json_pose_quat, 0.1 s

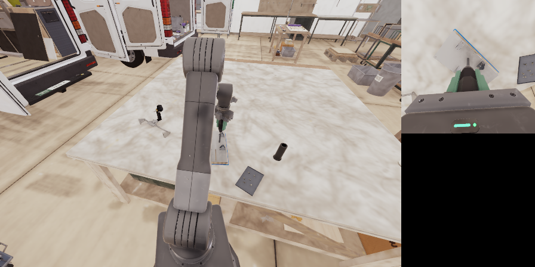R 572 -220 158, 0 0 -100, -79 -61 0, 32. Base. Camera -86 -12 736, 73 -10 -68, -13 -99 0
{"arm": {"position": [0.572, -0.220, 0.158], "rotation": [0.001, 0.898, -0.440, 0.001], "gripper": 0.032}, "base": [0.000, 0.000, 0.000]}

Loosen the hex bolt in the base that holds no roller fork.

{"arm": {"position": [0.572, -0.220, 0.157], "rotation": [0.003, 0.898, -0.440, -0.003], "gripper": 0.000}}
